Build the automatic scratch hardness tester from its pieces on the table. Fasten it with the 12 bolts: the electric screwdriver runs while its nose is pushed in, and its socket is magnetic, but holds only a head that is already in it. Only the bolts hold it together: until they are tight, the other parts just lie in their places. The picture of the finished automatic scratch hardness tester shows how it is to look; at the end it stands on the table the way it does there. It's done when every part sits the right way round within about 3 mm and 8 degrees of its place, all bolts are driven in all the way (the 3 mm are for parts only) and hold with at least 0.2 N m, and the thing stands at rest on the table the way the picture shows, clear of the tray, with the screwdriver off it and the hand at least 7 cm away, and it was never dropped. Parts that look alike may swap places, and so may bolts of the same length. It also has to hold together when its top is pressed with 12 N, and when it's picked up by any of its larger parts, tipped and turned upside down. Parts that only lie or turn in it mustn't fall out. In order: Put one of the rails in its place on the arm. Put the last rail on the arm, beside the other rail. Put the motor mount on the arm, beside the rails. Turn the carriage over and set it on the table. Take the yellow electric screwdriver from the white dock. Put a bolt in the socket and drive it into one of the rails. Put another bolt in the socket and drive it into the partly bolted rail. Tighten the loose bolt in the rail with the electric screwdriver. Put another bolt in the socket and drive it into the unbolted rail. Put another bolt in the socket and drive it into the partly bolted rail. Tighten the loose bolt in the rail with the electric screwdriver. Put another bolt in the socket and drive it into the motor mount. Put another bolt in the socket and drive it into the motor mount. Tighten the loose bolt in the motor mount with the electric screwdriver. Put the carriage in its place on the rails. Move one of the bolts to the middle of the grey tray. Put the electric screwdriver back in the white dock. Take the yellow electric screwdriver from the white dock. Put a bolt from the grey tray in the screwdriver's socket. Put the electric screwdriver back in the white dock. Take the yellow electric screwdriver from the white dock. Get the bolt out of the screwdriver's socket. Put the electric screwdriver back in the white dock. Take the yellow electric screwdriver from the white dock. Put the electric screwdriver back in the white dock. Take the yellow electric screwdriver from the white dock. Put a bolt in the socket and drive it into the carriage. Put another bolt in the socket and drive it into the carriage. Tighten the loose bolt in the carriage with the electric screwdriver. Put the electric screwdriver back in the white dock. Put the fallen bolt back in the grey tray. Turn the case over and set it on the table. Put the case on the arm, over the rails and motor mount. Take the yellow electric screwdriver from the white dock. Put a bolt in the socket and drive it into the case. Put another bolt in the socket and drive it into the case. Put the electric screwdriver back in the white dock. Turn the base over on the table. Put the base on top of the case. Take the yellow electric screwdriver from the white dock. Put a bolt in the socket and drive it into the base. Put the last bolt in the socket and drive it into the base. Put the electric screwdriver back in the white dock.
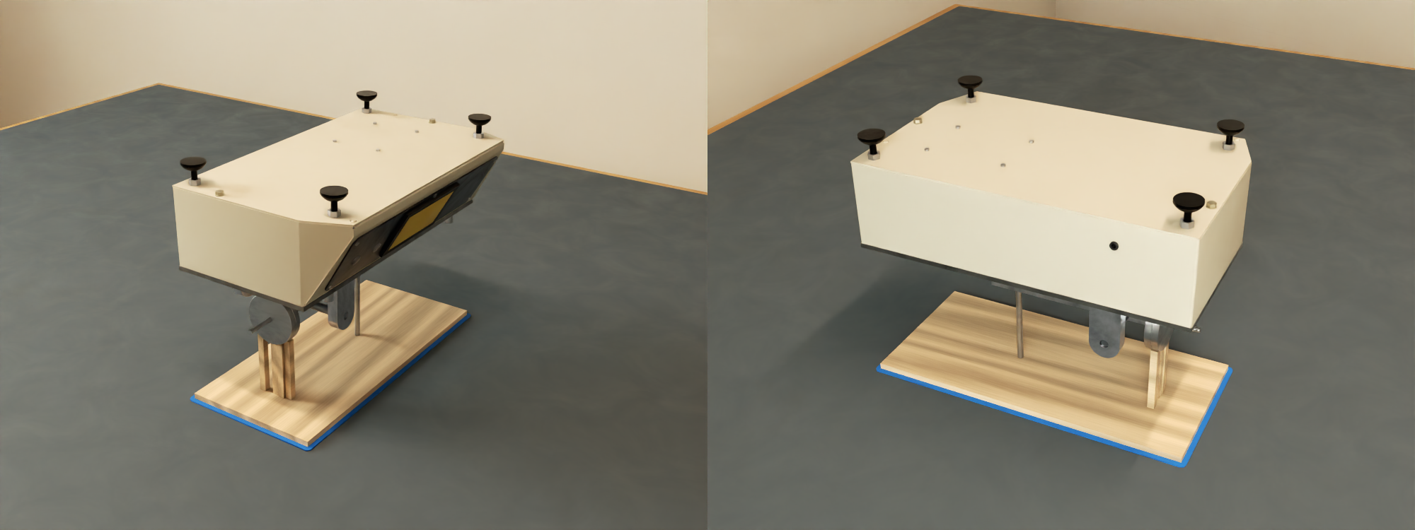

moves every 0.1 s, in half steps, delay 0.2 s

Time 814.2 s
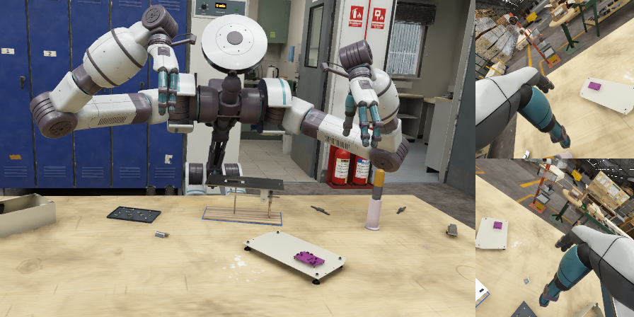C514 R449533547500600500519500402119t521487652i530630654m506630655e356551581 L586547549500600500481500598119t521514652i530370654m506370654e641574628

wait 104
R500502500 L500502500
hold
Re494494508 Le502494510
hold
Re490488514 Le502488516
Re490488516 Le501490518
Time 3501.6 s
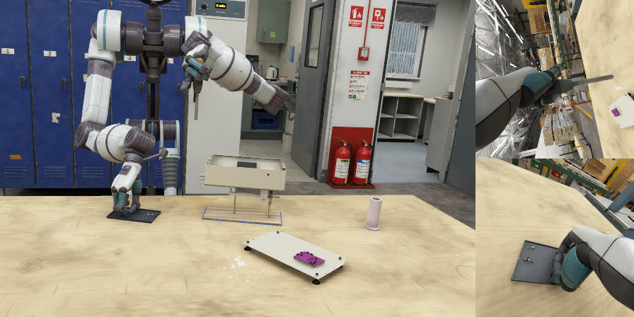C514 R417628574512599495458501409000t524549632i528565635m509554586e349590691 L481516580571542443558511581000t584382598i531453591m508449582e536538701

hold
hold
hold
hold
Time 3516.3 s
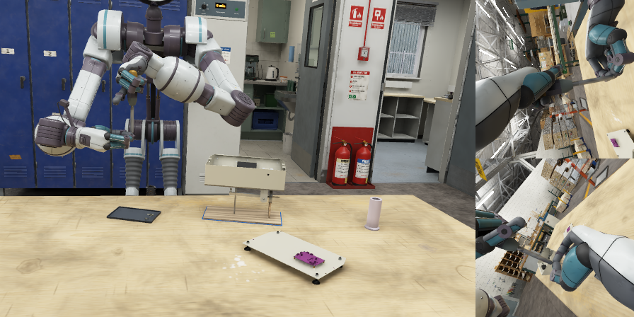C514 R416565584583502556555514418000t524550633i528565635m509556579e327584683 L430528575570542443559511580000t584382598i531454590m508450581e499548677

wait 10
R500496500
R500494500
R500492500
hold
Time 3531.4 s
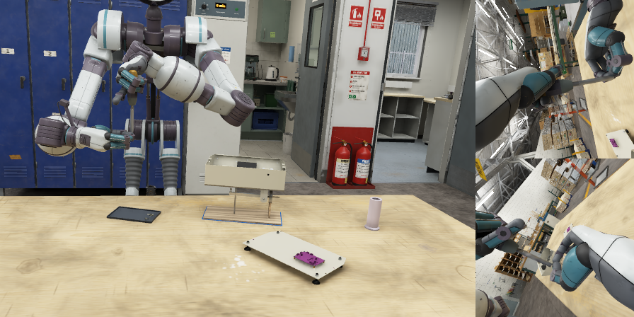C514 R417564583583502556555514418000t523550633i528565636m509555586e329584683 L430528575570543443559511580000t585382598i531454590m507450580e499548677

Li500500495
R500496500
R500494500
hold
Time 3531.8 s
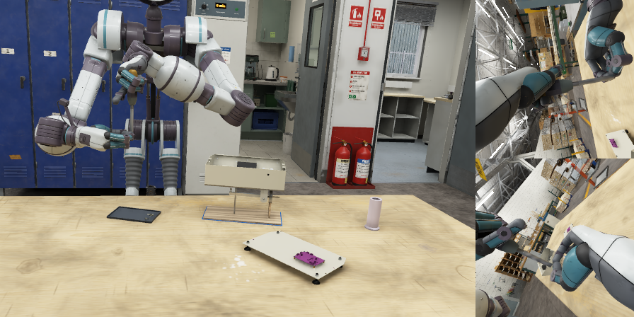C514 R416564584583502556555514418000t523550633i528565636m509555586e328584683 L430528575570543443559511580000t585382598i531455589m507450580e499548677

hold
Rt504503498
R500496500t504504498i501496497m500500499
R500494500t504505498i501495497m500500498
Rm500500497
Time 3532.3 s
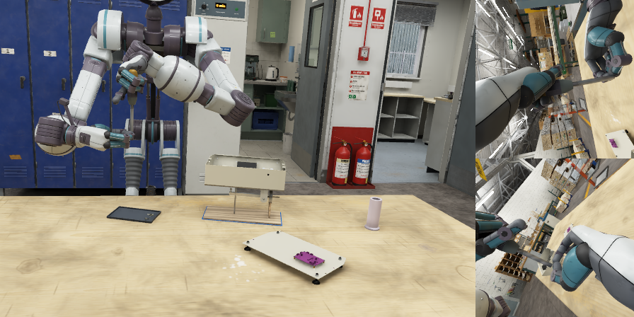C514 R417564583583502556555514418000t523550633i528565636m509555586e328584683 L430528575570543443559511580000t585382598i531455589m507450580e499548677

Ri501494496
Rt505506497m500500498
R500496502i501493496m500501498
R500494502t505507496i501492495m500501497
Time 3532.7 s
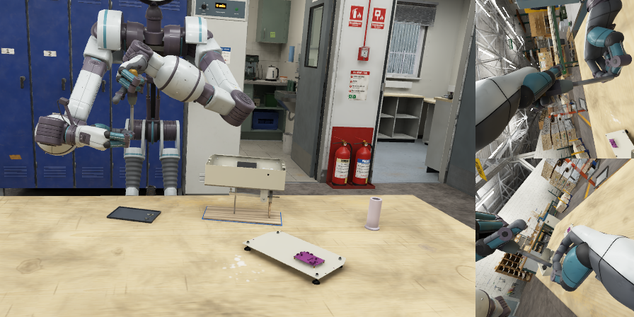C514 R417563583583502556555514418000t523550633i528565636m509555583e328584683 L430528575570543443559511580000t585382598i531455589m507450580e499548677

hold
R500496500m500500498 Li501500495
Rt504505498i501495497
Rt504503499i501497498m500499502
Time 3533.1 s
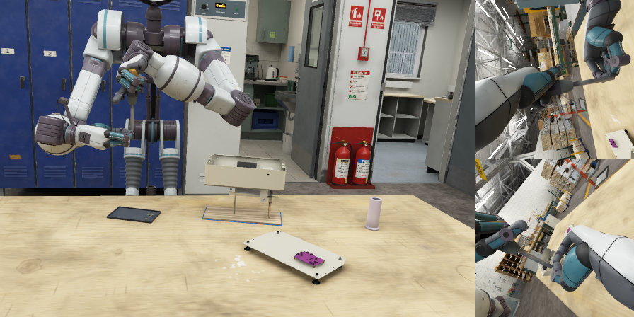C514 R416563583583502556555514418000t523550633i528565636m509556581e328584683 L430528575570544443559511580000t585382598i531455589m507450580e499548677

Rm500499504
Rm500499505
hold
Rm500500502
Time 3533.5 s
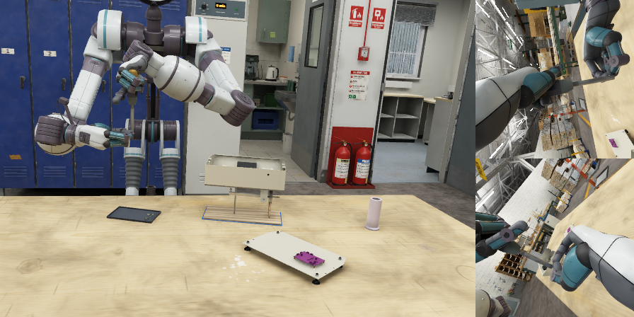C514 R416563583583502556555514418000t523550633i528565636m509555582e328584682 L430528575570543443559511580000t585382598i531455589m507450580e499548677

hold
Rm500500501
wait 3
R500500500
R500504500m500500499
R502512500m500500498
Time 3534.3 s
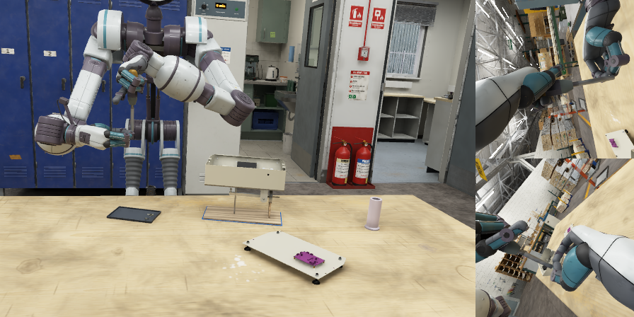C514 R416563583583502556555514418000t523550633i528565636m509554586e328584683 L430528575570543443559511580000t585382598i531455589m507450580e499548677

R502522500m500501497
R502530500t502502499
R502530502i500497499 L500498500498498500500
R500524502i500498499
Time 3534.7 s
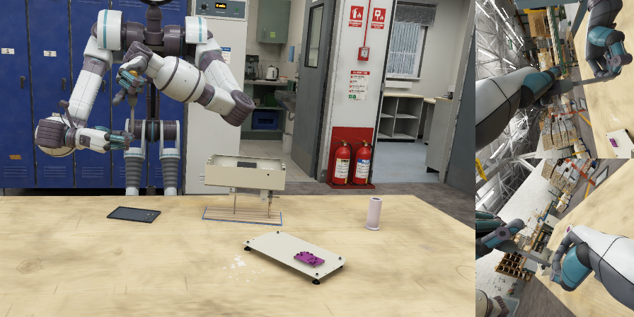C514 R417566583583502556555514418000t524550633i528565636m509555583e329584683 L430528575570542443559511580000t585382598i531455589m507450580e499548677

R498518500t501502499m500499501
R500510498m500499502
hold
Rm500500502
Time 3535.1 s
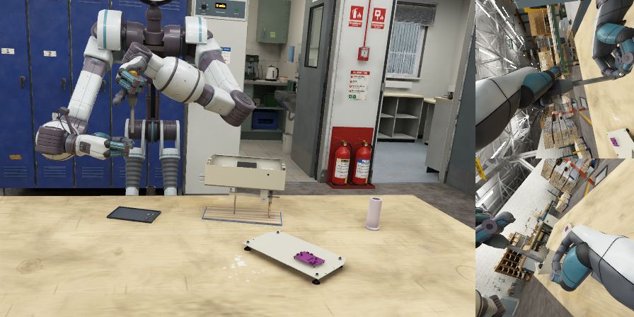C514 R417571583583502556555514418000t524550633i528565636m509555583e329585684 L430528575571542443558511581000t585382598i531455589m507450580e499549677

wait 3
Rm500500501
Rt501501499
hold
hold
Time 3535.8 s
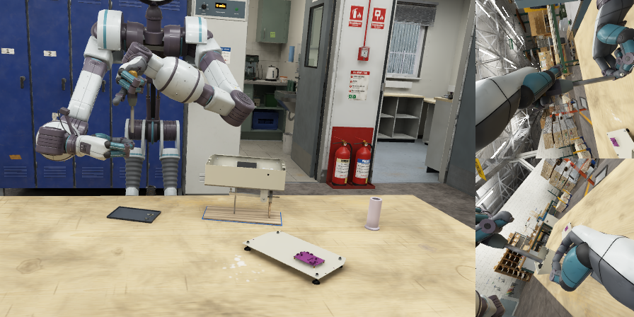C514 R417571583583502556555514418000t524550633i528565636m509554586e330585684 L430528575571542443558511581000t585382598i531455589m507450580e499548677

hold
hold
hold
hold
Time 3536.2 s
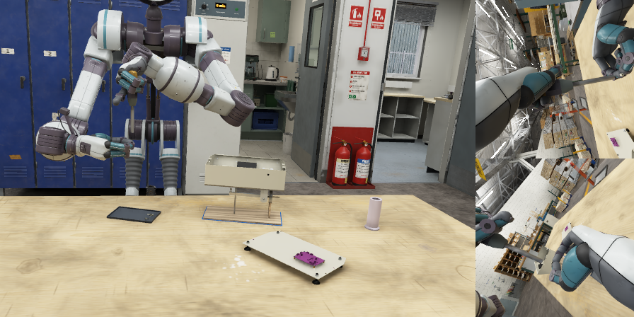C514 R417571583583502556555514418000t525549633i528565636m509554586e330585684 L430528575571542443558511581000t585382598i531455589m507450580e499548677

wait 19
Rt500502500
hold
hold
hold
Rt500501499
L510496502
L522494504
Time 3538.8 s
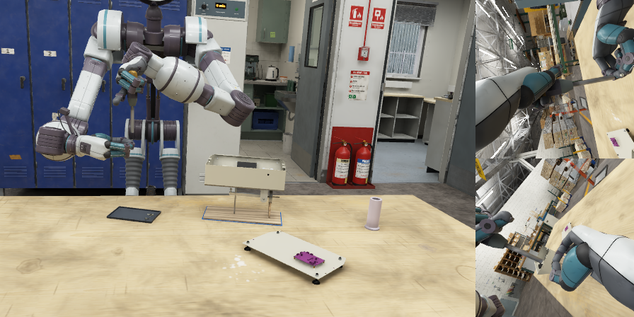C514 R417571583583502556555514418000t525549634i528565636m509554586e330585684 L430528575571542443558511581000t585382598i531455589m507450580e499548677

L544488506
L564484507
L579478510
L589478512e571482537
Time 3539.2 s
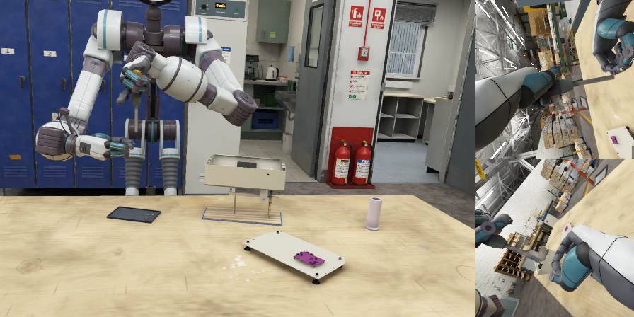C514 R417571583583502556555514418000t525549633i528565636m509554586e330585684 L435527576571542443558511581000t585382598i531455589m507450580e502548679

L593476513
L593472513
L591476514
L591474512e567474545
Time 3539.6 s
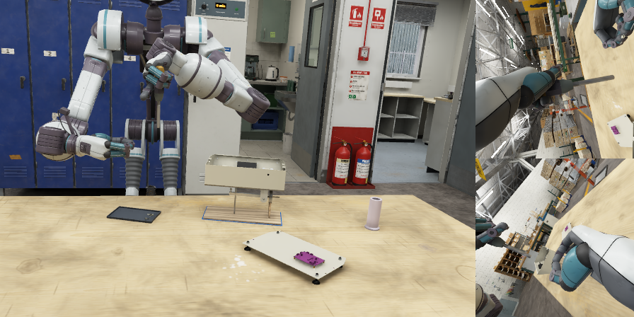C514 R417571583583502556555514418000t525549633i528565636m509554586e330585684 L453523578571541443558512580000t585382598i531455589m507450580e517545687

L588476510
L580476508
L562482507m500498495
L540488505
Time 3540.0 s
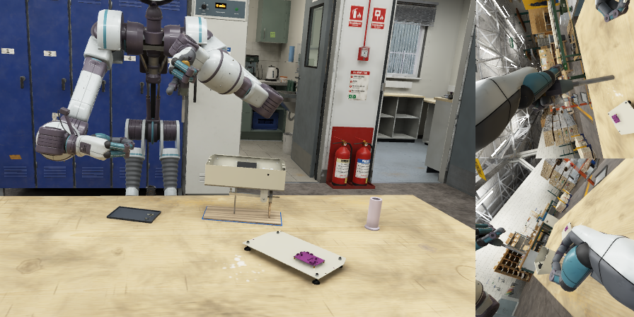C514 R417571583583502556555514418000t525549633i528565636m509554586e330585684 L472518580571541443558511580000t585382598i531455589m507450580e530540696

L520494504
R498500500 L506496501m500498494
hold
Li500500495
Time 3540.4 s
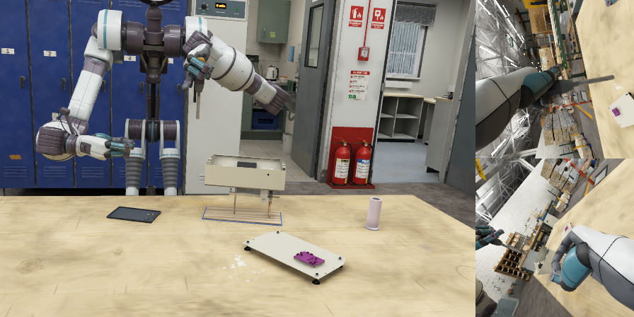C514 R417571583583502556555514418000t525549633i528565636m509554586e330585684 L482515581571542443558512580000t585382598i531455589m507451580e536538702

hold
hold
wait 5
R500504500497498504500t500504498i501496497m500500499
R500512498494494509500i501495497m500500497
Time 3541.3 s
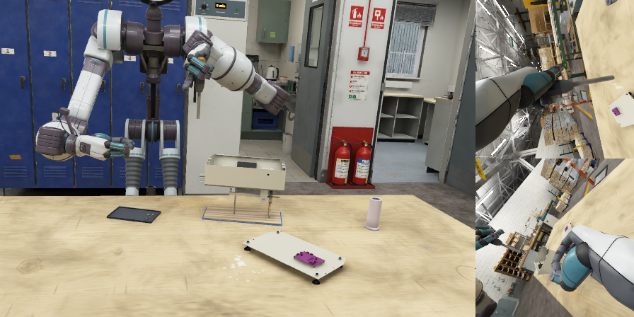C514 R417571583583502556555514418000t525549633i528565636m509554586e330585684 L482515581571542443558511581000t585382598i531455589m507451579e536538702

R501526494484490520500m500500496
R502546488474484530500i501496498m500500496
R502556486467478539500t500503499m500501497 L500500500
R504564487462476544500m500501499
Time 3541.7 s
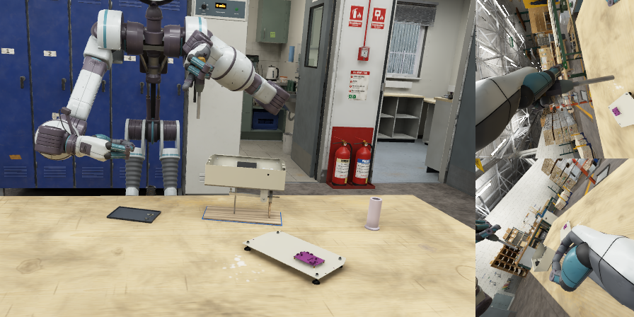C514 R417574583580511559558514419000t524549633i528565636m509554584e329582681 L482515581571542443558511581000t585382598i531455589m507451579e536538702

R506566489458476543500m500500501
R506568491456476541500
R505566495452476540500
R503566494451476538500i500497498
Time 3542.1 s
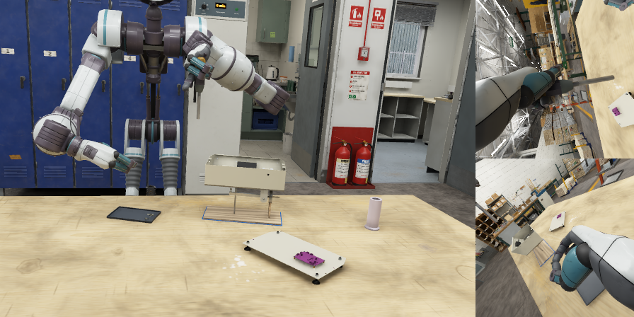C514 R417589580561548563567511427000t524549633i529565636m509555581e327574670 L482515581571542443558511581000t585382598i531455589m507451579e536538702

R503568492449476534500
R505568493448476531500
R507570497448476529500
R506570501449476525500
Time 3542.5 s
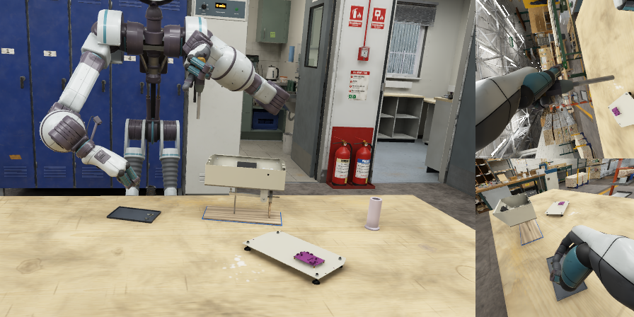C514 R417605578533581548577506437000t524549633i528565636m509555582e326570667 L482515581571542443558511581000t585382598i531455589m507451579e536538702

R504564501456480521500
R504552501467486514500
R502538500480492509500
R502528502491496503500
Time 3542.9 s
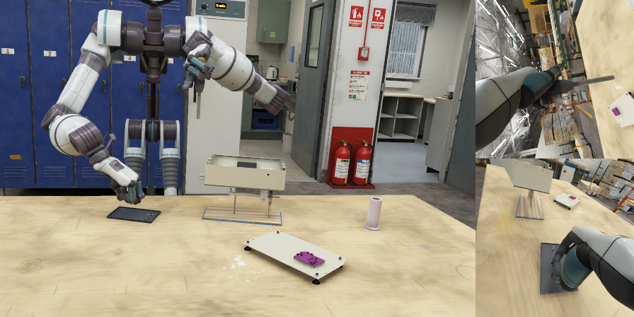C514 R417621576510597520586501449000t524549633i528565636m509555582e325573670 L482515581571542443558511581000t585382598i531455589m507451579e536538702

R500516500
R500508500
hold
Rt501503499
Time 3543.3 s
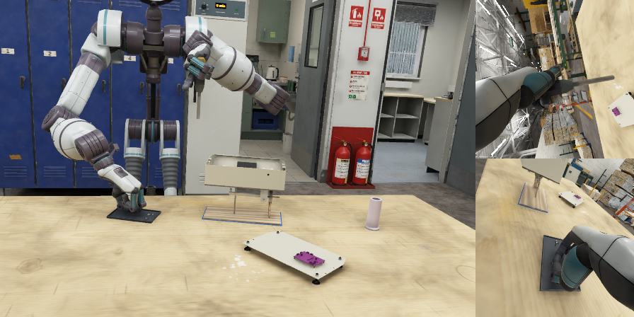C514 R417627576506599511588500453000t524549633i528565636m509555582e324574671 L482515581571542443558511581000t585382598i531455589m507451579e536538702

Rt501502499i500498499
Rt500499500i500499500
Ri500501500
Rt500499500
Rt500498500i500502500
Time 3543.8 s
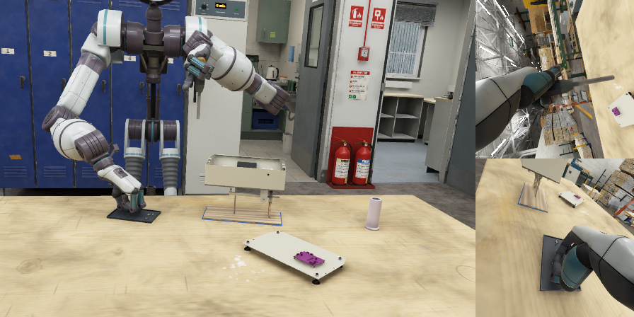C514 R417627576506599511588500453000t524549633i528565636m509555582e324574671 L482515581571542443558511581000t585382598i531455589m507451579e536538702

Ri500502500
Rt500493500i499507500
Rt500491501i498510500m500500505
Rt500491501i498510500m500500507
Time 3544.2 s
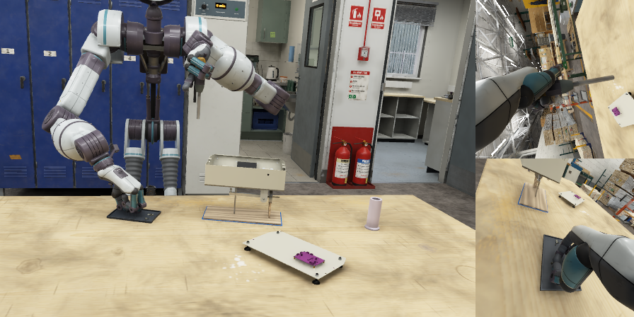C514 R417627576506599511588500453000t524548633i528566635m509555582e324574672 L482515581571542443558511581000t585382598i531455589m507451579e536538702

Rt501493501i499508500m500500507
R500500500t501495501i500501500m500500506
R500496500t501500501
R499486496t500505501i500496501
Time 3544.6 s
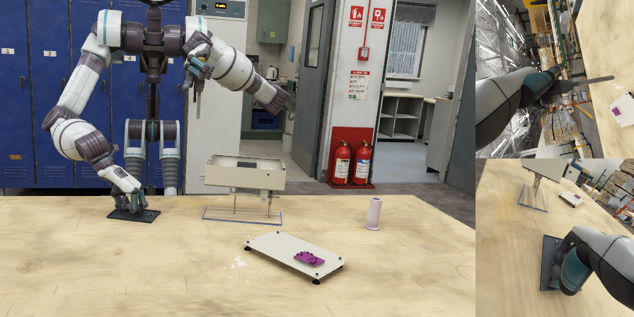C514 R417627576506599511588500453006t524539633i526578635m509554590e324574671 L482515581571542443558511581000t585382598i531455589m507451579e536538702

R496472489i501496500
R491462480t500505499i501495500
R489458472t500499499i500499499
R489464470t500501499i500498499m500500499
